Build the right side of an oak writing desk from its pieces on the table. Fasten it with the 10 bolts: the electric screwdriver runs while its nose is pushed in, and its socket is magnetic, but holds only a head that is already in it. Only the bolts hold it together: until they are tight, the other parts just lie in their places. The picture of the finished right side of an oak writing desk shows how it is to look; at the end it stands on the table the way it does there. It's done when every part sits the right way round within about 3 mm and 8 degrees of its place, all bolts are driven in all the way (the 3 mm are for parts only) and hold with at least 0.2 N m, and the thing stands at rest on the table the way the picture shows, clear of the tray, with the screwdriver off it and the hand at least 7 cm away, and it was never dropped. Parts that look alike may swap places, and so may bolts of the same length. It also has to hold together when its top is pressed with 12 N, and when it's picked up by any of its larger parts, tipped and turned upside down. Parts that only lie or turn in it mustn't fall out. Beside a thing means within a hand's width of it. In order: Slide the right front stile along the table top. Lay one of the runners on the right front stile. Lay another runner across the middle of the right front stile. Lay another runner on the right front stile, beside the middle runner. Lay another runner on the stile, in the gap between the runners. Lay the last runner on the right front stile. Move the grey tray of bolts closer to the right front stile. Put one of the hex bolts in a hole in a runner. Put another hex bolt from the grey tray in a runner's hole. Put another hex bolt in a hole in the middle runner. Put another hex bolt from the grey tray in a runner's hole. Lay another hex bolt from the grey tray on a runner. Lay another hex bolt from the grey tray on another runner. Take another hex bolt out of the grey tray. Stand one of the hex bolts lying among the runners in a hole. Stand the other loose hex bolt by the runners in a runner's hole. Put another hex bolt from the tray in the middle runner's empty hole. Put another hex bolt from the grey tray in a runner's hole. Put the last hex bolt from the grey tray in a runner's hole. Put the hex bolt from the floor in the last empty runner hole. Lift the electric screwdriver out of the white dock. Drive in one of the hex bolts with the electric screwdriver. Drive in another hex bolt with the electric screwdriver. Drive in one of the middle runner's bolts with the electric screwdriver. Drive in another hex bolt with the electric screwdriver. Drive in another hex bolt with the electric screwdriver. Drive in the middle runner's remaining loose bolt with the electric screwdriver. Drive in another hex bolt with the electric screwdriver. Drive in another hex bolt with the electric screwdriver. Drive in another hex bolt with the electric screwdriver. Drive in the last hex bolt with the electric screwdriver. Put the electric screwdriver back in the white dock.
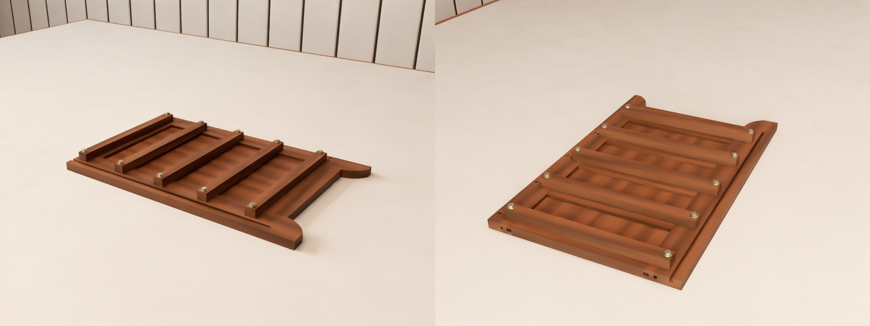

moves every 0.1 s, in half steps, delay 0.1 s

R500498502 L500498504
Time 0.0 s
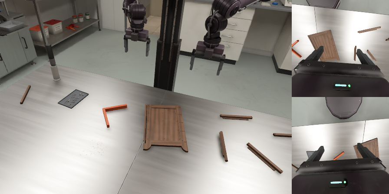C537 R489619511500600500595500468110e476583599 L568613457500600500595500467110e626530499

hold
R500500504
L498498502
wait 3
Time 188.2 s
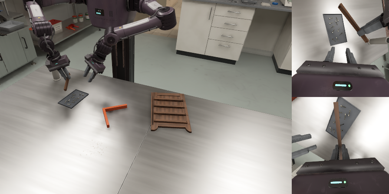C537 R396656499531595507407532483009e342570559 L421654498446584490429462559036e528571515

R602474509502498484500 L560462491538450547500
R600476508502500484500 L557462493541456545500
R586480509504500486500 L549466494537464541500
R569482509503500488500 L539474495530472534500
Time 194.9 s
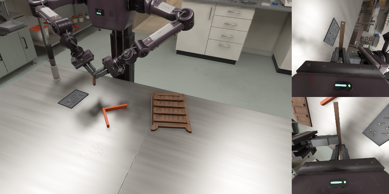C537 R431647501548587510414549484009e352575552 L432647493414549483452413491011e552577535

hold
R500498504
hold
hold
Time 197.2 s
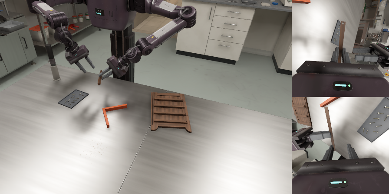C537 R423640500545589510413546484044e350570554 L442649494419557484441419506011e556575539

R411512501496500520500 L602520509468534464500
R403524498495500524500 L604518507468536462500
R399536500495500526500e491476509 L606522509470538462500
R401534500495500526500 L604520507474540463500
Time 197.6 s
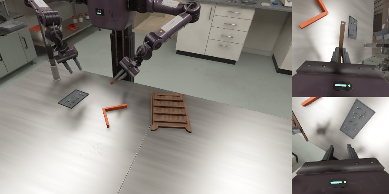C537 R403644499530595507407531483044e345564557 L464653495434574488428443540011e562571549

R401532502495500526500 L604520507476542463500
R403534502495500526500 L606520507478544463500
R407530501495500526500 L606520507480546463500
R419526502495500522500 L606518507482548464500
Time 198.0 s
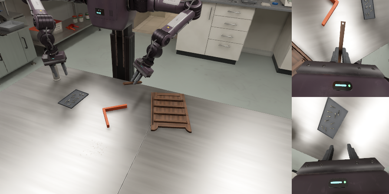C537 R382652499512599503403512481044e341560560 L488658496453588492435472571011e565569556

R435522502496500518500 L608516507486548466500
R457514503496500514500 L608516507490548467500e501506506
R473508503499500508500e504496497 L608516507490550465500
R488502502 L606516507494552467500e500502498
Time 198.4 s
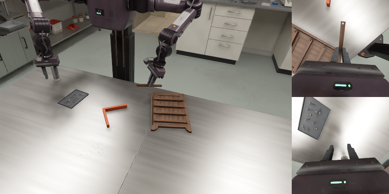C537 R370656499500600501402500481044e340561561 L511662498474596496461494592011e566569560

L602516505498548469500
L584520504499540474500
L564522504499532478500
L542526505500522486500
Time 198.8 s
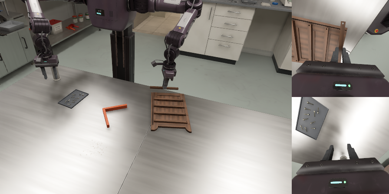C537 R369656499499600501402500481044e340560561 L532666499494600499494500600011e566569561

L522524505501512492500
L508518501
L502512502
L500504502498500500500
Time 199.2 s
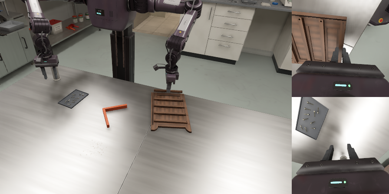C537 R369656499499600501402500481044e340560561 L537671499499600500502500600011e566569559

hold
hold
hold
hold
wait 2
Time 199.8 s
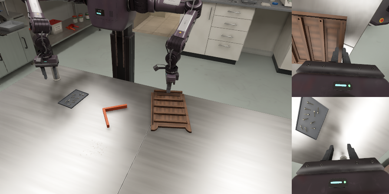C537 R369656499499600501402500481044e340560561 L537672499499600499502501600011e566569559

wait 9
L500502502
L500506502
L500508502
L500512500
L498512500
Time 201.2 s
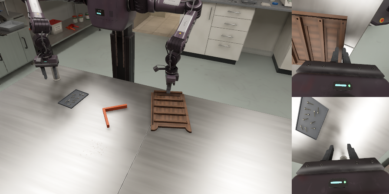C537 R369656499499600501402500481044e340560561 L537673499499600500502500600011e566569558

L498508500
L500506502
L500508502
L500510504500502500500
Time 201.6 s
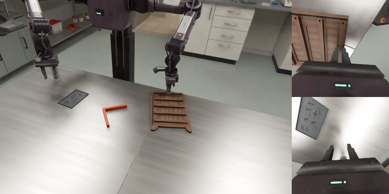C537 R369656499499600501402500481044e340560561 L537675498500600499502501600011e565569557

hold
L500510504
hold
hold
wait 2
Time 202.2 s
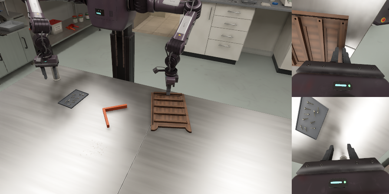C537 R369656499499600501402500481044e340560561 L537675498500600499502501600011e565569557

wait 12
L500506504
L501502504
hold
hold
L501502504
L503502504
L503504504
hold
hold
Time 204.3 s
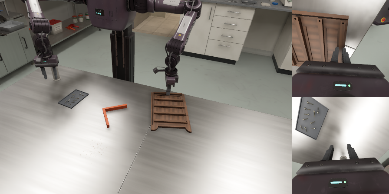C537 R369656499499600501402500481044e340560561 L537675498500600499502501600011e565569557

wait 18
L501502504
hold
hold
hold
L501502506
hold
L501504508
hold
hold
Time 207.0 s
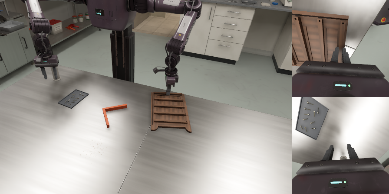C537 R369656499499600501402500481044e340560561 L537675498499600499503501600011e565569557

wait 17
L501502506
L500502504502498498500
hold
L499502506
L499502506500500500500
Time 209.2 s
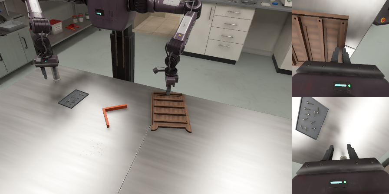C537 R369656499499600501402500481044e340560561 L537675498500600499502501600011e565569557

L499502508
hold
hold
hold
L499504508
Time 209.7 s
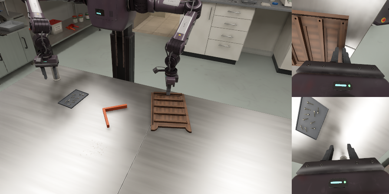C537 R369656499499600501402500481044e340560561 L537675498500600499502501600011e565569557

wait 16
L499502506
L500502504
L501500504502502500500
hold
L501502504
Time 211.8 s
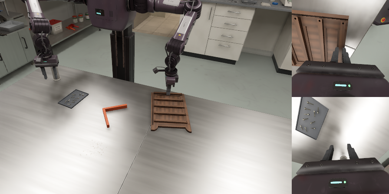C537 R369656499499600501402500481044e340560561 L537675498500600499502501600011e565569557

hold
L503502504
hold
L504504502
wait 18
L500502504
L499502506
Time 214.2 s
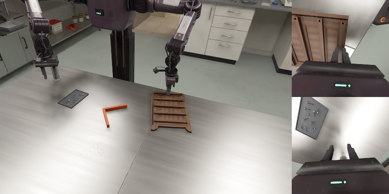C537 R369656499499600501402500481044e340560561 L537675498499600500503500600011e565569557

hold
L499502508
hold
L497502508
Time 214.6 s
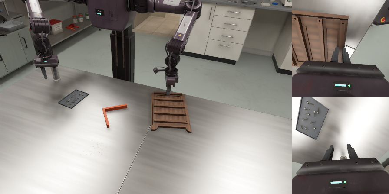C537 R369656499499600501402500481044e340560561 L537675498499600499503501600011e565569557

hold
hold
L497504508
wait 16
L497502508
L497498506
L497494506
L500490504500500500500
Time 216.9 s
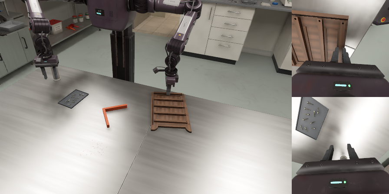C537 R369656499499600501402500481044e340560561 L537675499500600499503501600011e565569557

L500490502
hold
hold
hold
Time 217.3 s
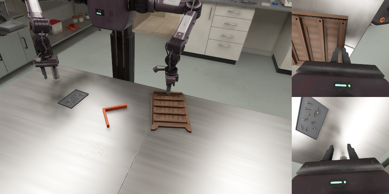C537 R369656499499600501402500481044e340560561 L537674499500600499503501600011e565569558

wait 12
L500500500
L500504500
L498504502
L498504502
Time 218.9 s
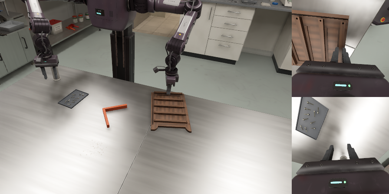C537 R369656499499600501402500481044e340560561 L537675498500600499503501600011e565569557

L500504502
L500504502
hold
L500504500
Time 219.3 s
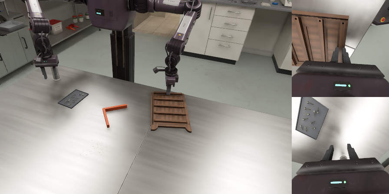C537 R369656499499600501402500481044e340560561 L537675499500600499503501600011e565569557

hold
hold
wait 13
L500502502498500498500
hold
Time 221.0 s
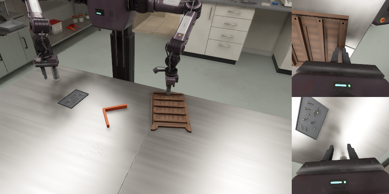C537 R369656499499600501402500481044e340560561 L537675499499600500502500600011e565569557

L500502504
hold
L501502506
hold
hold
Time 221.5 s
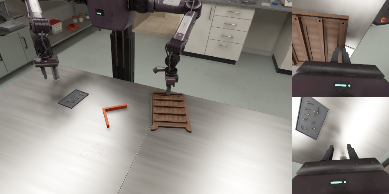C537 R369656499499600501402500481044e340560561 L537675499500600499502501600011e565569558

hold
L499504508
hold
hold
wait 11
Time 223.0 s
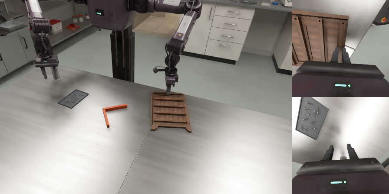C537 R369656499499600501402500481044e340560561 L537675499500600498502502600011e565569558

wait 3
L501504506
L500502504
L500502502
L500502502500498500500
L502502500
hold
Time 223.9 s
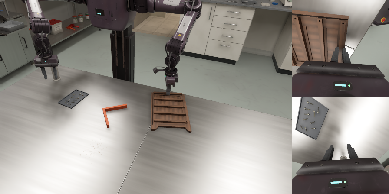C537 R369656499499600501402500481044e340560561 L537675499500600499502501600011e565569557

hold
L504502500
hold
hold
L504504500
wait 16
L502502502500500498500
L500500504500502498500
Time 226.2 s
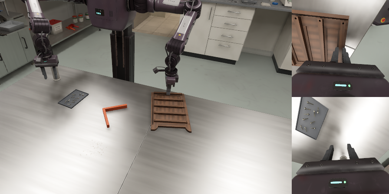C537 R369656499499600501402500481044e340560561 L537675499500600499502501600011e565569557

L498500504
hold
hold
L496502503
hold
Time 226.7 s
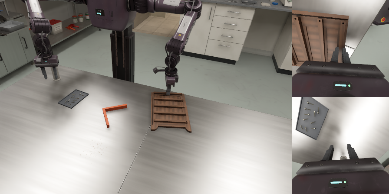C537 R369656499499600501402500481044e340560561 L537675499500600499502501600011e565569557

hold
hold
L496504503
hold
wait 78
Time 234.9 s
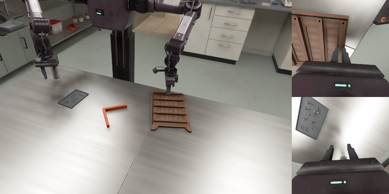C537 R369656499499600501402500481044e340560561 L537675499501600499502501600011e565569557

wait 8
L496504503500500502515
L496504503500500502513
hold
hold
hold
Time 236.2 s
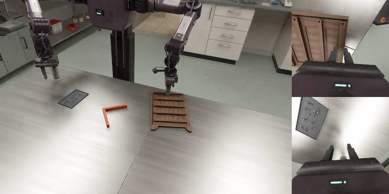C537 R369656499499600501402500481044e340560561 L536676499500600499503501600026e565569557

hold
L500494502
L500486502
L500474502
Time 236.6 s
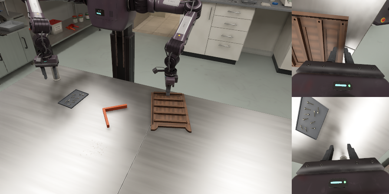C537 R369656499499600501402500481044e340560561 L536675499500600499502501600024e565569557

L498460502
L498450502
L500446504
L500450502
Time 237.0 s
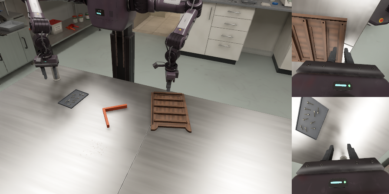C537 R369656499499600501402500481044e340560561 L536666499500600499503501600024e566568560

L498464502
L498478502e500508500
Re504496497
Le499504494
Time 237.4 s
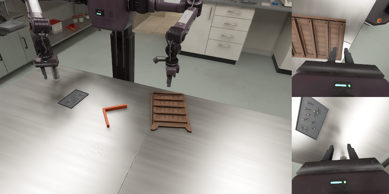C537 R369657499499600501402500481044e340560561 L536660499500600499502501600024e567568562

hold
hold
hold
hold
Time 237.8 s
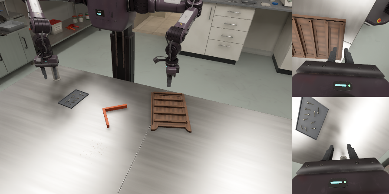C537 R369656499499600501402500481044e340560561 L536660499500600499502501600024e567568562

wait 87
B500501500
B500506500
B500514500
B500521500
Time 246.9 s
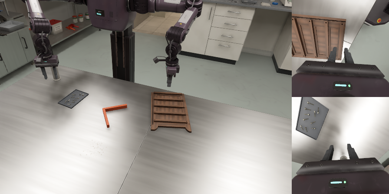C537 R369656499500600501402500481044e341560561 L536660499500600499502501600024e568568562

L506502501500500500500 B500528500
L504500500 B500535500
B500541500
B500546501
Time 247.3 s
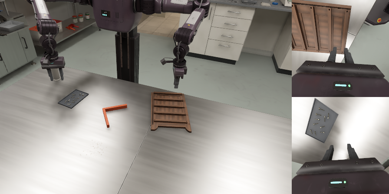C537 R381656495500600501402500481044e352560557 L548660495500600499502501600024e579568558

B500551501
B500554500
B500557500
B500559500
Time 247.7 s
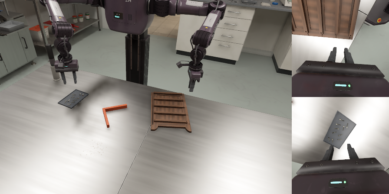C537 R402656487499600501402500481044e373560550 L569660487500600499502501600024e600568551

B500560500
B500560501
B500558501
B500556500
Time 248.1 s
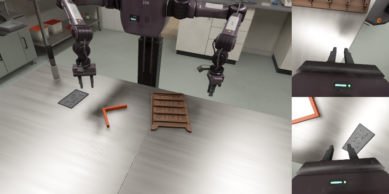C537 R427656479499600501402499481044e398560541 L594660479500600499502501600024e625568542

B500554500
B500551500
B500546500
B500541500
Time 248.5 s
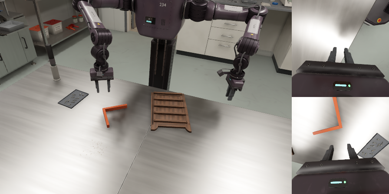C537 R450656471499600501402499481044e421560533 L617660471500600499502501600024e648568535

B500535501
B500528500
B500521500
B500514500
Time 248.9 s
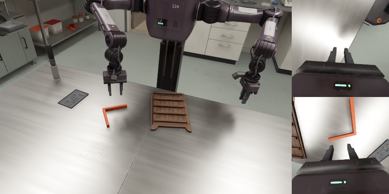C537 R465656465499600501402499481044e436560528 L632660466500600499502501600024e663568530

B500507500
hold
hold
hold
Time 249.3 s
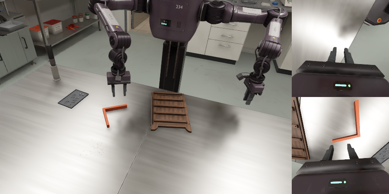C537 R469656464499600501402499481044e439560527 L636660465500600499502501600024e666568528

hold
hold
hold
hold
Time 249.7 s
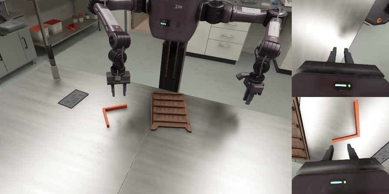C537 R469656464499600501402500481044e439560527 L636660465500600499502501600024e666568528

hold
hold
hold
hold
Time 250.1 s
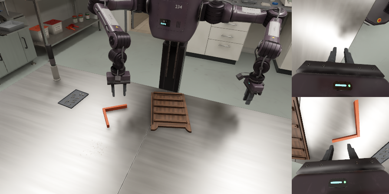C537 R469656464499600501402500481044e439560527 L636660465500600499502501600024e666568528

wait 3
R498498504500500500540
R491500505500502500540
R481500506500504500540
R462502511500510500540
R445504517500514500540
